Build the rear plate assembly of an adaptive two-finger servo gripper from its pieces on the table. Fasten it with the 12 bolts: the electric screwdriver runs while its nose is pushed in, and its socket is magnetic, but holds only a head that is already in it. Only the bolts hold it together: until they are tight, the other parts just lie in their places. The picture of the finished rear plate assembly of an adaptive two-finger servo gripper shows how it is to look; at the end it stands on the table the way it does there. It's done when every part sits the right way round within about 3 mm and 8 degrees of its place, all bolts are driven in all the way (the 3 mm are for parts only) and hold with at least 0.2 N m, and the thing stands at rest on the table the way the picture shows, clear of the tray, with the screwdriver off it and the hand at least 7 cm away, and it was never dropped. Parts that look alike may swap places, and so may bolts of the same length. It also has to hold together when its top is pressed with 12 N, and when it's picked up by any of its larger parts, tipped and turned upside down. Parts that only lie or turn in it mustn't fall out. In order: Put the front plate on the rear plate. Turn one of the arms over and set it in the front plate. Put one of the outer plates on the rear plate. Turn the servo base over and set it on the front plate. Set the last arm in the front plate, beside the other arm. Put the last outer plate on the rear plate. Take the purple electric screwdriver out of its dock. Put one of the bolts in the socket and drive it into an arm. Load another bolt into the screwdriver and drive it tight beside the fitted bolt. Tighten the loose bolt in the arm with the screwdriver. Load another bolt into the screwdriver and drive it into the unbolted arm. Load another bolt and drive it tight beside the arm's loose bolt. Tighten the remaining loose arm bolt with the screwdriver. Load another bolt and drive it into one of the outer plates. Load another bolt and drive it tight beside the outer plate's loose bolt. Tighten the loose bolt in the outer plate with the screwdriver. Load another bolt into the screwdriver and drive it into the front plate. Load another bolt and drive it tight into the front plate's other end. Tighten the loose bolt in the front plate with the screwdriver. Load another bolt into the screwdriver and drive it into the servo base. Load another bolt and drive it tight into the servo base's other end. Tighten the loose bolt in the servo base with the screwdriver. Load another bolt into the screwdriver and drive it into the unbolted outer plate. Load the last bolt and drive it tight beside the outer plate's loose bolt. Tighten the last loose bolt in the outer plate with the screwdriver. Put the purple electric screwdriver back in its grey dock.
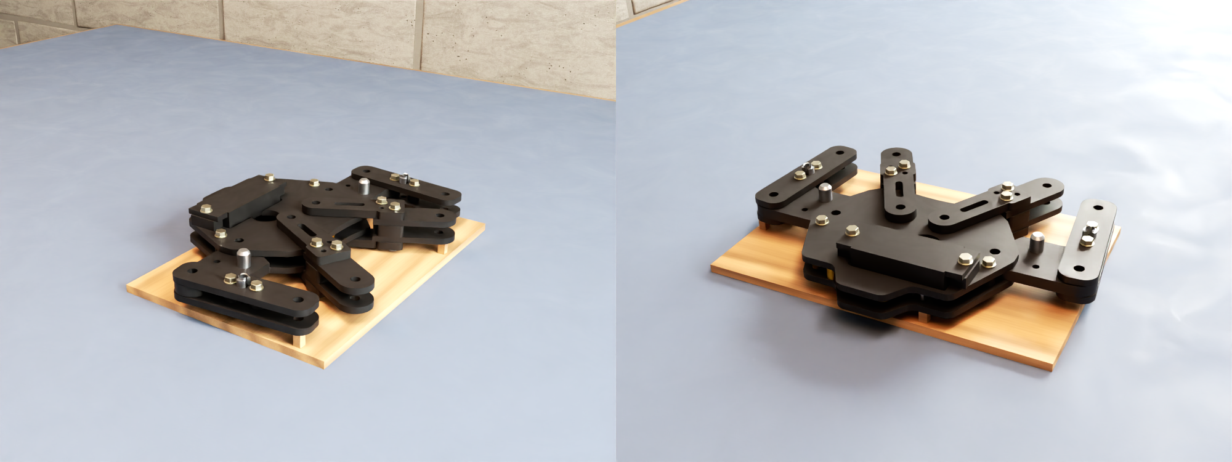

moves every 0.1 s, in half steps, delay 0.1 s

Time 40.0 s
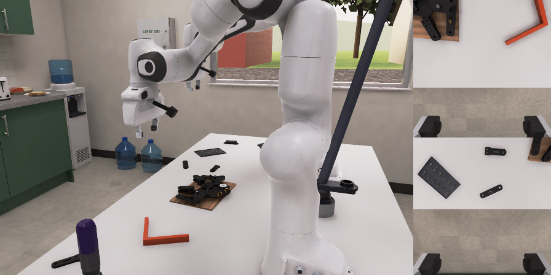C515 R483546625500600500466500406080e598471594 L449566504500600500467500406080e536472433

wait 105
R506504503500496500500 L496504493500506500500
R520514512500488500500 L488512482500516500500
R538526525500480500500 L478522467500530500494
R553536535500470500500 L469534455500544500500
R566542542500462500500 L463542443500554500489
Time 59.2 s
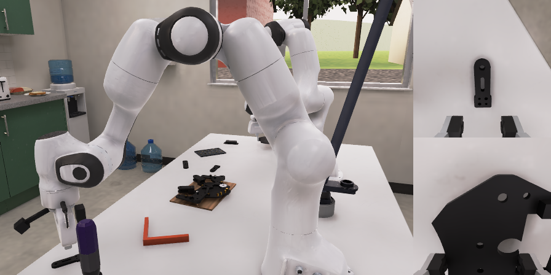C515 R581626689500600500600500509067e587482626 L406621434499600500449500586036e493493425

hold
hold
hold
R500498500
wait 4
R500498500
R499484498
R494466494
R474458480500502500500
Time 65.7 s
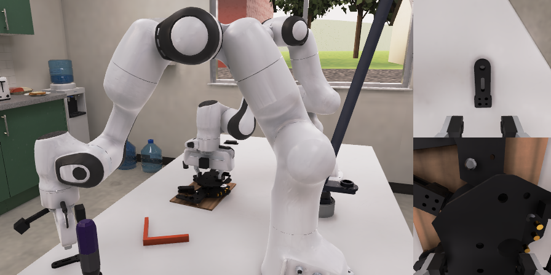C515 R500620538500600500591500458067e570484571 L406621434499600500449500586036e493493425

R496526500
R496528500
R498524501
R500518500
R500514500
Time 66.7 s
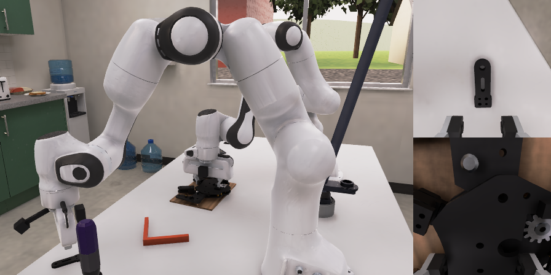C515 R499628538500600500591500458067e564489568 L406621434499600500449500586036e493493425

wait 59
R500502500500500500514 L500502500
R500502500500500500508 L498518501500498500500
L497538499
L499548498499498498500
R500500500 L499544498500498500500
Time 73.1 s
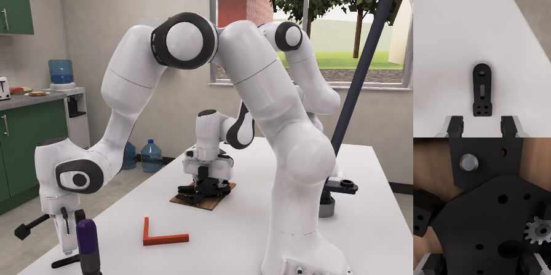C515 R499629538500600500591500458075e564489568 L406626434500600500449500586036e491495425

L498534501
R500498500 L502526499
R500482500 L498516501
R500460500 L500512500
R496434500498506501500 L500508500
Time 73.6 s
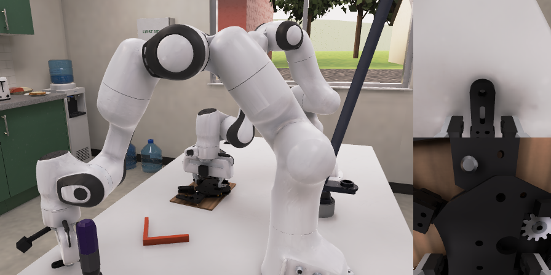C515 R499626538500600499591500458075e565488569 L405634434500600500448500585036e487501425

R493422499496512500503 L500506500
R489438501490520503500 L500506500
R490466503484528504496 L500504500500500500495
R489482506481532503495
R488482504480532501500
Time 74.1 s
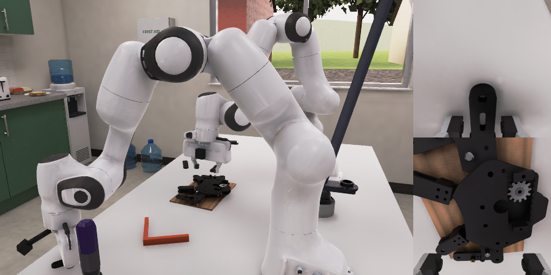C515 R497612539497600491582497443075e574481575 L405635434500600500448500585031e486502425

R488486504482532500500 L500500500500500500495
R488492504482532500495
R488494504479532500500 L500500500500500500495
R487492505478530498500
R487494505480530497500 L500500500500500500495
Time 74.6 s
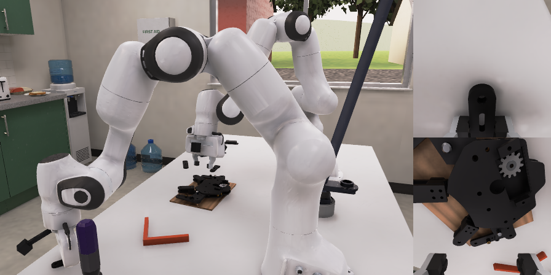C515 R494609540491596474561485422068e575480578 L405635434500600500448500585022e486502425

R488494502480530497497
R488494504479530495500
R488492504478530493500
R488494504478528493500
R488492502478528493497
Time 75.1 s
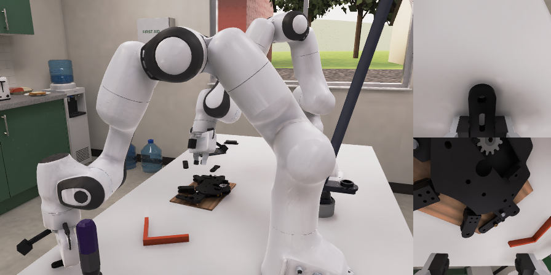C515 R490607541485590459536466413065e574480581 L405635434500600500448500585022e486502425

R488492504477528492500 L500488500
R488492502476528490500e497500504 L500474500
R488494502478526489500 L497464499
R488494502477526487497 L500462500
R488494504476526488500 L500466500
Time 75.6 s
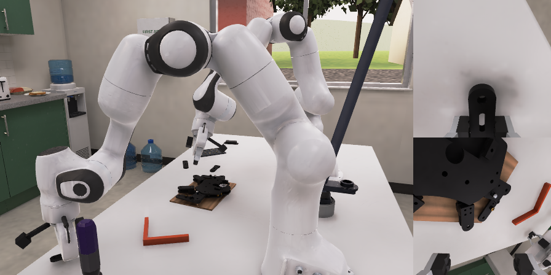C515 R487605541480582446509446416059e573480582 L405630434499600500448500585022e488499425

R487492505476524488500 L500474500
R488492507476524485500 L502488499
R488492507476524485497
R488492504474522485507
R488492502474520485500
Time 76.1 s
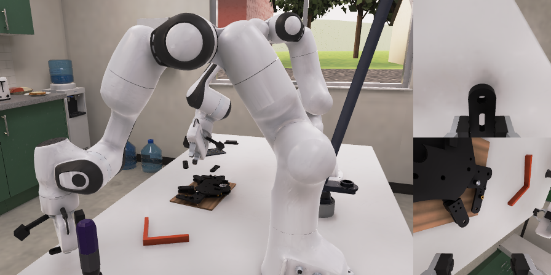C515 R484603543476570433483429432056e571481585 L405625434500600500448500585022e491496425

R487494505475520484500
R488494504474520482496
R488492507474520482500
R487490505474518482495
R488492504474518482505
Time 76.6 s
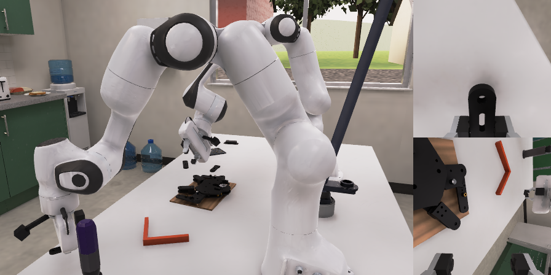C515 R480601543472557423459420456051e569482588 L405625434500600500448500585022e491496425

R489494506472516481500
R489492506471516479500
R488492507473514478497
R488492504474512480507
R489494506474512480500
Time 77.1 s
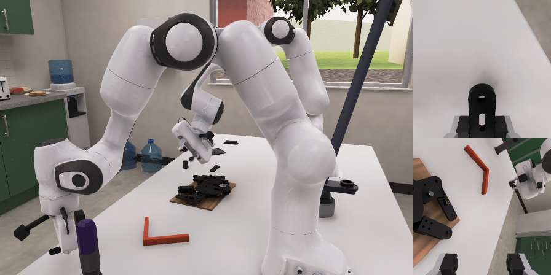C515 R477599545470542415439423484048e565484592 L405625434500600500448500585022e491496425

R489492506473512478500
R488492507472512477497
R489492506472510477507
R488492504473508478505
R488492504473506478500
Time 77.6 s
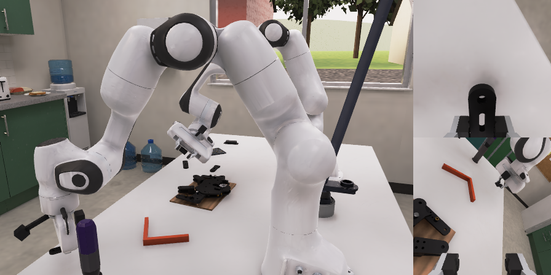C515 R474596546467526409423437510045e562487596 L405625434500600500448500585022e491496425

R489492506470506478506
R489492506470506478500
R489494506472504477500
R489494506474502477500
R489494506476502481500
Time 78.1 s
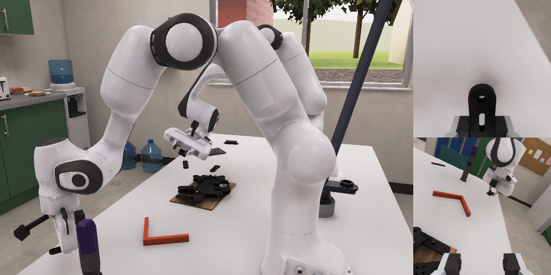C515 R471594547466509406412461528041e557491600 L405625434500600500448500585022e491496425

R492494502481502485500
R495494503485500490500
hold
R498500501497500499503
hold
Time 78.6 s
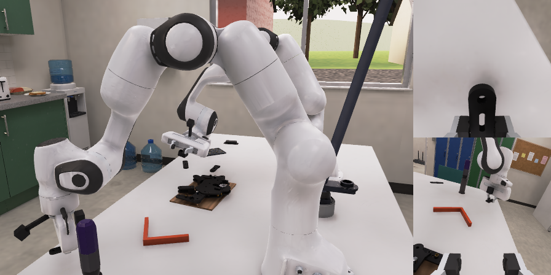C515 R469593548466500406409474533041e554494603 L405625434500600500448500585022e491496425

hold
R500500500500500500496
hold
hold
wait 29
L500492500
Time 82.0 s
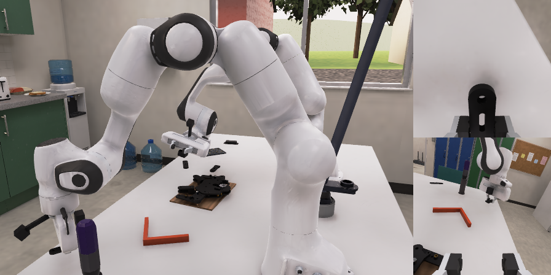C515 R469593548466500406409474533039e554494603 L405625434500600500448500585022e491496425

L500474500
L502452504504492498500
L508438514509476495500
L518438529514460492500
L528452544520442487500
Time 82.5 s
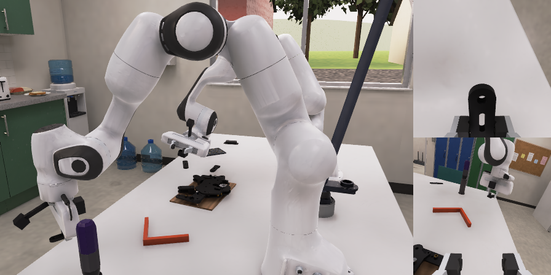C515 R469593548466500406409474533039e554494603 L406615436501600504438497578022e496491424

L535468554524432481500
L539480556525428475500
L539486556523428472500
L536488555522430468500
L536488555522432465500
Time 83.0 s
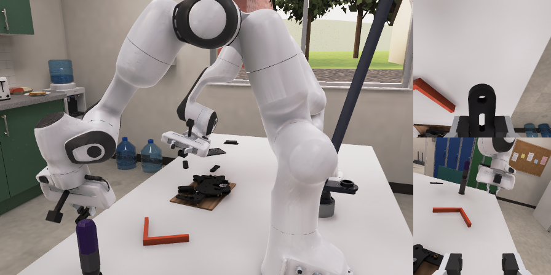C515 R469593548466500406409474533039e554494603 L416607450510595528403503524022e503485425

L537488557520432462500
L536488555519434458500
L536488555518438452500
L537488553517440450500
L538488554515442447500
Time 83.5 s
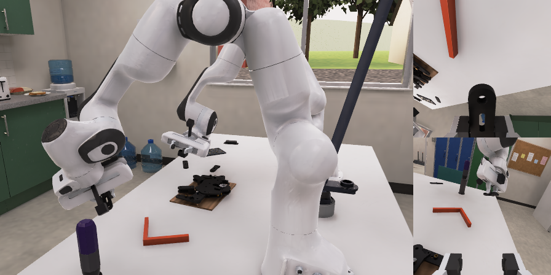C515 R469593548466500406409474533039e554494603 L426604465519583553415541467022e505484425

L538488554514444445500
L535486554512446442500
L535486554513450439500
L538488554511454435500
L538490554510456434500
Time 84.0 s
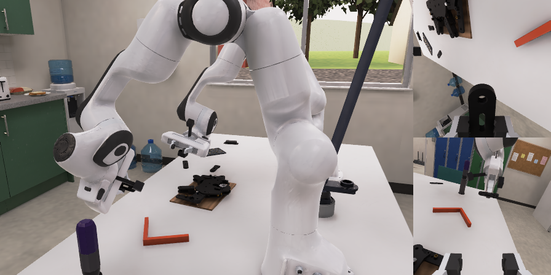C515 R469593548466500406409474533039e554494603 L436601479527563573473578443022e506483426

L535488554509460432500
L534488552508464430500
L534488552507468428500
L535488554508472426500
L535486554507476424500
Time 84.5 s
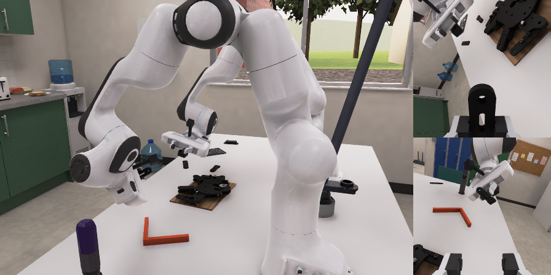C515 R469593548466500406409474533039e554494603 L446597494532538587546574451022e504485427

R499502494501500497500 L535484554507480424500
R496508480498500492500 L536484555504482423500
R493514461494500485500 L536486555503488426500
R488520448491500480500 L535488554505492434500e484516517
R484518445491500480500 L531490549505496445500
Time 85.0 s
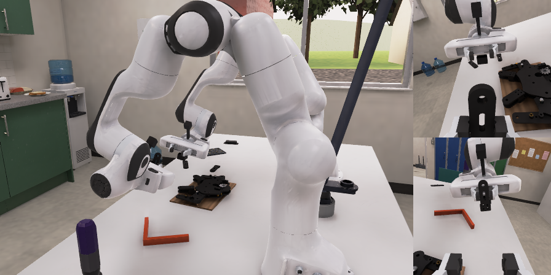C515 R468595542466500406407483533039e552496602 L456593509534511594590524465022e500488429

R488516452495500482500 L527494547504498461500
R491510462495500487500 L520496537502498478500
R495508473497500490500 L515498528502500490500
R497506481498500492500 L509500520500500496500
R496504484499500494500 L505500513
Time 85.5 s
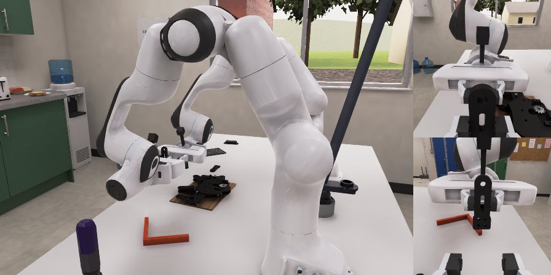C515 R465599532467500406406497533039e548500599 L462591519534500594594500466022e497491433

R496504488498502496500 L503500510
hold
R500500500500500500500 L501500502
hold
hold
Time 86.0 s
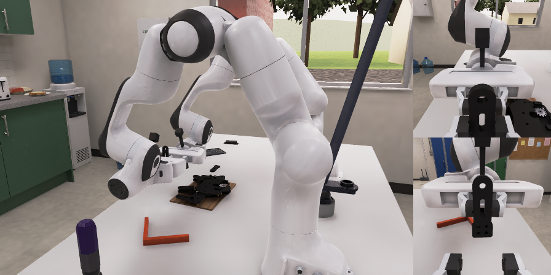C515 R465599530466500406406500534039e547501598 L462592521534500594594499466022e497491434

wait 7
R495500491
R492500477500498500500
R489500467
R488500470502498499500
R490500473
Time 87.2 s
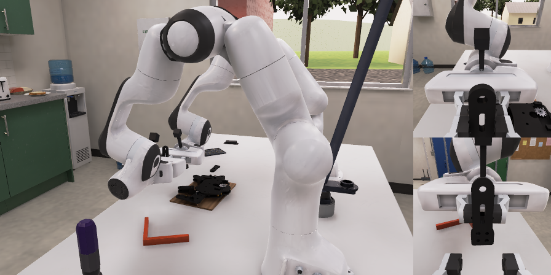C515 R463599526467500405405500533039e546502597 L462592521534500594594499466022e497491434

R495500478
R496502484500500500500
R495500487
R497500490
R498500492
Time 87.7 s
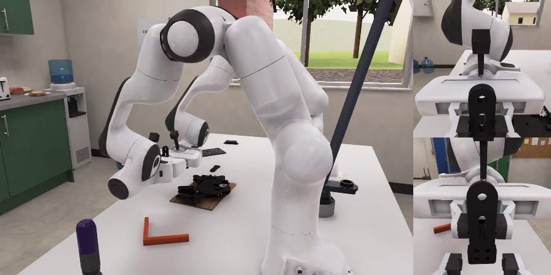C515 R461599520468500405405500532039e545504595 L462592521534500594594499466022e497491434

R498500496
hold
R498500501500500500491
hold
R500500500500500500491
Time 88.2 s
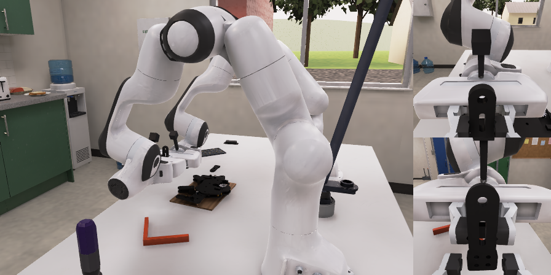C515 R461599519468500405405500532038e544504594 L462592521534500594594499466022e497491434

R500500500500500500491
hold
hold
hold
R500500500500500500491
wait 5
L500500500500500500514
L500500500500500500509
hold
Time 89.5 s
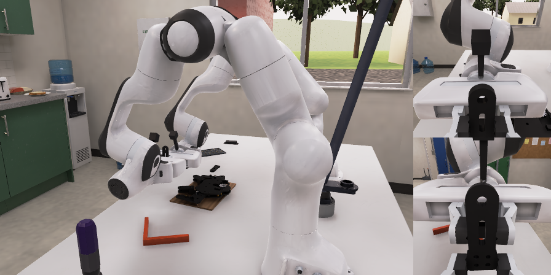C515 R461599519468500405405500532026e544504594 L462592521534500594594499466022e497491434

hold
hold
hold
L498500496
L495500487
L489500472
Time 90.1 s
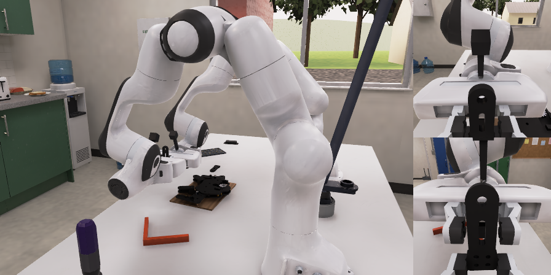C515 R461599519468500405405500532026e544504594 L462592521534500594594499466031e497491434

L485500456
L482502449
L483500455
L487500466
L493500483
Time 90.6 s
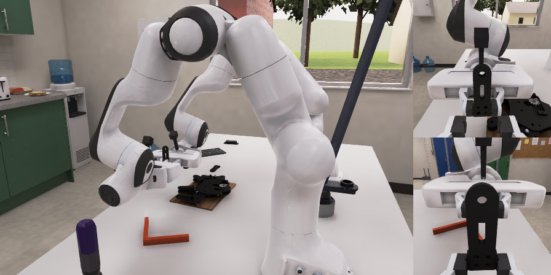C515 R461599519468500405405500532026e544504594 L458592510533500594594499467031e497490430

R500500500
hold
hold
L500500500
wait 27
L500498500
R506502506508500502500 L500482500
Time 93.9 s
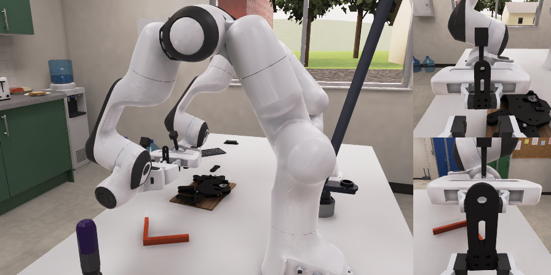C515 R461599519468500405405500532026e544504594 L457592508534500594594499466031e497490429

R512506514520500503500 L501460497
R518508520531498506500 L500438491497500504500
R524512524540496508500 L500426479494500506500
R529516530549494510500 L501428452488502511500
R532518535556492511500 L502442422483502518505
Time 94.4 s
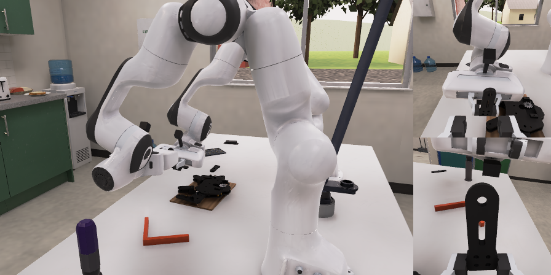C515 R465602524470522407405487528026e549498592 L458578504533504594594501466031e507483428

R534520538558488512500 L497464402478502523500
R534518538558486510500 L497484393475504525500
R534520538558484507500 L496498386473504526500
R533518537557482506500 L496502386473506526500
R534518538556480504500 L496504386473508526500
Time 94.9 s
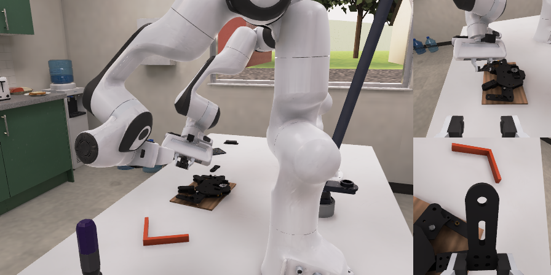C515 R475607535476564427405469504026e560488586 L457571477531531590592514463036e527474424

R535518540556478504500 L498504386473508526500
R535518540556476502500 L500504385474508523500
R532516539555474500500 L501504386475508520500
R532516539553472497500 L498504386476508519500
R531518538552472495500 L497504384475508518500
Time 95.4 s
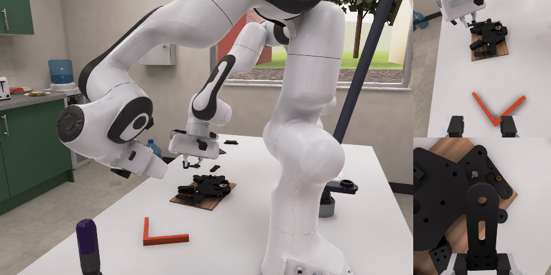C515 R484611546488592462409474467026e567484580 L457572446527557578585524453036e538471421

R528520535546474493500 L497504384475510518500
R525520530537478494500 L500502385475510518500
R519522524528484494500 L499502383477510517500
R514522518522488495500 L499504383476510515504
R508520511514492497500 L507506385474510516500
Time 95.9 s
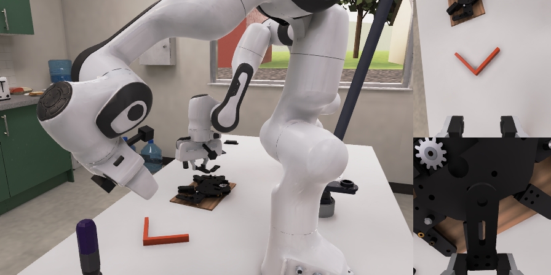C515 R490617554498600494417495444026e570483574 L456572415522576562576526441036e542471418

R506520506508494498500 L514506386474512516500
R504520503 L524506388474512516500
R501514502 L530506386473512517500
R500508500 L539504391470514516500
L548502395472514515500
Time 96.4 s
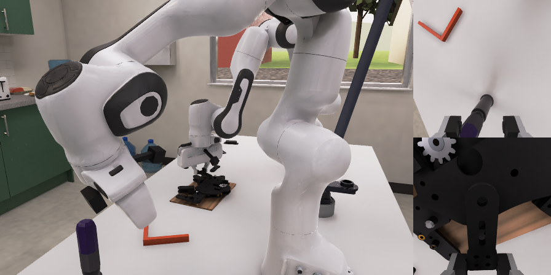C515 R491621555500600500420500441026e568485572 L462573385514590541566522428040e546471417

L556502400472514515500e536500517
L559504403471514513500
L559510403470514512500
L559518403470514512500
L554542414473512510500
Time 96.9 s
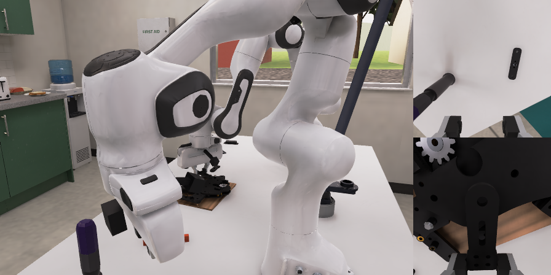C515 R491621555500600500420500441026e567486571 L477574358505599515553510416040e556471420

L547568427477510508500
L534594450484508504500
L521606471490504503500
L510614490
L506612499
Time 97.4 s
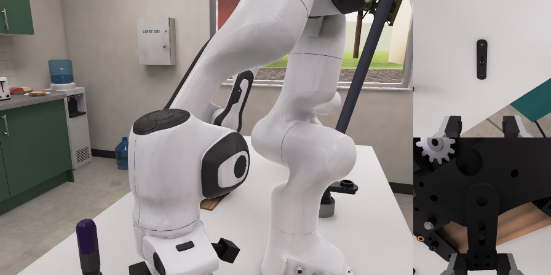C515 R491621555500600500420500441026e567486571 L486596344500600501547501412040e549471414

L504598503
L502580504
L499560503
L500546500
L499532498
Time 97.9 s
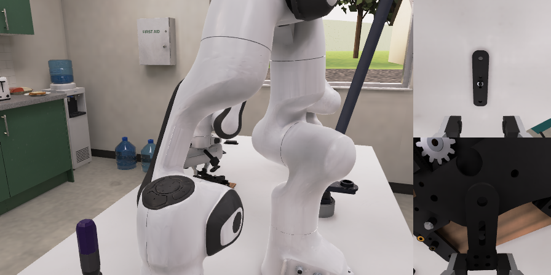C515 R491621555500600500420500441026e567486571 L487617344500600501547500412040e529476401

L499524498
L500512500
hold
L500500500
hold
hold
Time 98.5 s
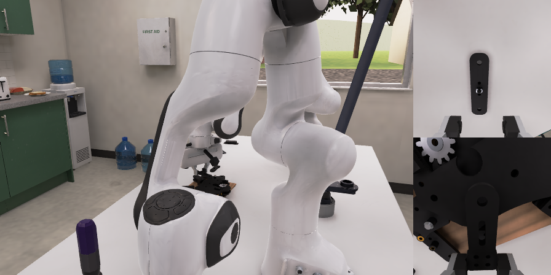C515 R491621555500600500420500441026e567486571 L486621344500600500547500412040e524478398

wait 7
R500504500e500502491
R501514502498500501500
R501522502499500503500
R499522503
R500516500
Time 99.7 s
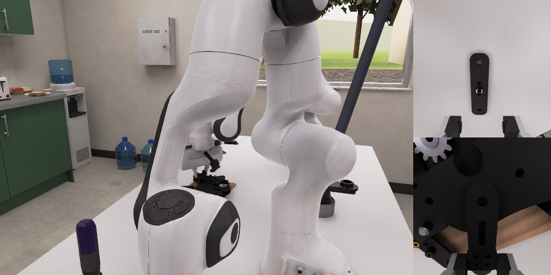C515 R491625555499600499420498441026e566487570 L486621344500600500547500412040e524478398

R500512500
R502508499
R501508502
R500504500498500501500
R500502500
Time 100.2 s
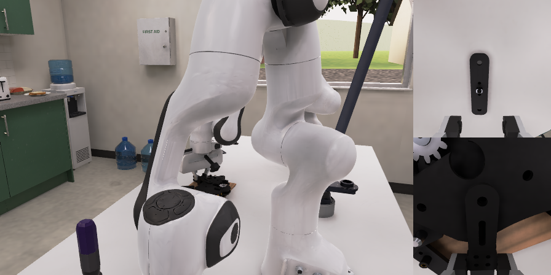C515 R491627555498600499420498441026e564489569 L486621344500600500547500412040e524478398

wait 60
R500502500500500500515
R500502500500500500508 L498512501
L496526502
L497536504500502500500
L496538502
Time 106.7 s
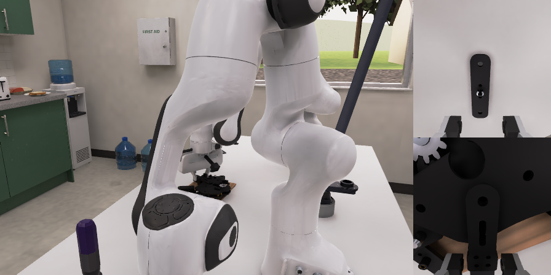C515 R491628555498600499420498441035e563489569 L486624344501600500547500412040e521480397

L496536502
R500498500 L498528501
R500484500 L500520500
R500466500 L500516500
R499444507 L500512500
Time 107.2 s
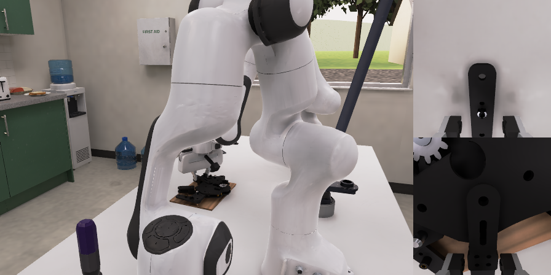C515 R492627555498600499420498441034e564488570 L486632345500600500546500411040e515485391

R501432520502498499504 L500510500
R506444549500494500500 L500508500
R512470582499490498500 L499506498
R514488606501488497500 L499504498
R511492610502486499500 L500504500500500500495
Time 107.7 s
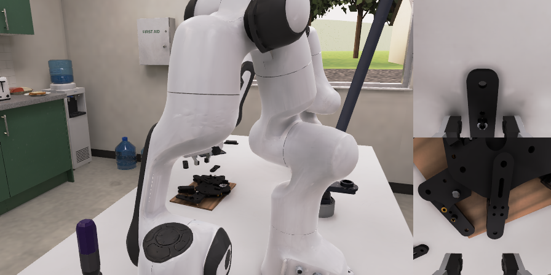C515 R493613566498600499422498437038e574480578 L485635345500600500546500411040e514487389

R515496610500488500500
R518500606500488500500 L500502500
R522502604502488499500 L500502500500500500495
R522500604502488499500 L500500500500500500495
R524502605500488500500 L500500500500500500495
